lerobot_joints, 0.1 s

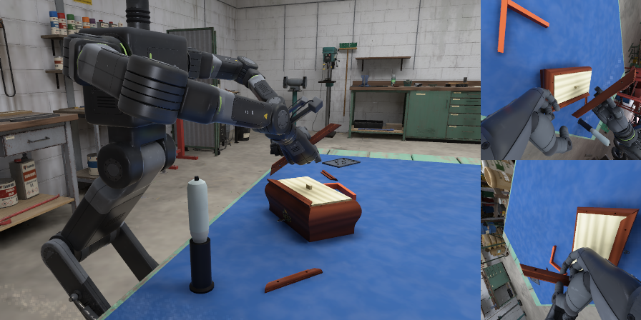R joints 80 33 -100 102 77 -19 146, 473 82 215, -1 100 0, 47 0 -88, 8, tips 17 31 107, 19 63 108, 6 45 63, -10 43 56, -22 42 51. L joints 81 76 -110 120 135 -20 72, 367 153 189, 0 -100 0, -47 0 88, 20, tips 17 -22 107, 17 -71 108, 6 -44 75, -10 -40 66, -22 -40 59. Torso joints 314. Base. Camera 639 -885 401, -35 91 -24, 93 36 -1
{"right_j1.pos": 80.2, "right_j2.pos": 33.0, "right_j3.pos": -99.5, "right_j4.pos": 101.5, "right_j5.pos": 77.4, "right_j6.pos": -18.9, "right_j7.pos": 146.0, "right_grip.pos": 9, "right_thumb_x.pos": 17.4, "right_thumb_y.pos": 30.6, "right_thumb_z.pos": 106.7, "right_index_x.pos": 18.5, "right_index_y.pos": 62.5, "right_index_z.pos": 108.0, "right_middle_x.pos": 6.3, "right_middle_y.pos": 45.3, "right_middle_z.pos": 62.9, "right_ring_x.pos": -9.9, "right_ring_y.pos": 42.8, "right_ring_z.pos": 55.7, "right_little_x.pos": -22.0, "right_little_y.pos": 41.8, "right_little_z.pos": 50.8, "left_j1.pos": 80.7, "left_j2.pos": 76.4, "left_j3.pos": -110.4, "left_j4.pos": 120.2, "left_j5.pos": 134.7, "left_j6.pos": -20.5, "left_j7.pos": 71.9, "left_grip.pos": 21, "left_thumb_x.pos": 17.3, "left_thumb_y.pos": -22.4, "left_thumb_z.pos": 106.9, "left_index_x.pos": 16.9, "left_index_y.pos": -71.0, "left_index_z.pos": 108.1, "left_middle_x.pos": 6.3, "left_middle_y.pos": -43.9, "left_middle_z.pos": 74.6, "left_ring_x.pos": -9.8, "left_ring_y.pos": -40.4, "left_ring_z.pos": 66.1, "left_little_x.pos": -21.5, "left_little_y.pos": -39.6, "left_little_z.pos": 59.3, "t1.pos": 314.2, "forward.pos": 0.0, "left.pos": 0.0, "turn_left.pos": 0.0}

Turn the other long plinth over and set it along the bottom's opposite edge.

{"right_j1.pos": 80.2, "right_j2.pos": 32.8, "right_j3.pos": -99.5, "right_j4.pos": 101.4, "right_j5.pos": 77.5, "right_j6.pos": -18.9, "right_j7.pos": 145.9, "right_grip.pos": 0, "right_thumb_x.pos": 18.0, "right_thumb_y.pos": 37.7, "right_thumb_z.pos": 103.6, "right_index_x.pos": 19.6, "right_index_y.pos": 54.7, "right_index_z.pos": 103.6, "right_middle_x.pos": 6.3, "right_middle_y.pos": 45.4, "right_middle_z.pos": 62.9, "right_ring_x.pos": -10.0, "right_ring_y.pos": 42.9, "right_ring_z.pos": 55.3, "right_little_x.pos": -21.4, "right_little_y.pos": 41.9, "right_little_z.pos": 51.7, "left_j1.pos": 80.7, "left_j2.pos": 76.4, "left_j3.pos": -110.3, "left_j4.pos": 120.1, "left_j5.pos": 134.9, "left_j6.pos": -20.6, "left_j7.pos": 71.8, "left_grip.pos": 21, "left_thumb_x.pos": 17.3, "left_thumb_y.pos": -22.4, "left_thumb_z.pos": 106.9, "left_index_x.pos": 16.9, "left_index_y.pos": -71.0, "left_index_z.pos": 108.0, "left_middle_x.pos": 6.3, "left_middle_y.pos": -43.9, "left_middle_z.pos": 73.8, "left_ring_x.pos": -9.9, "left_ring_y.pos": -40.5, "left_ring_z.pos": 66.1, "left_little_x.pos": -21.4, "left_little_y.pos": -39.6, "left_little_z.pos": 59.3, "t1.pos": 314.2, "forward.pos": 0.0, "left.pos": -0.2, "turn_left.pos": 0.0}
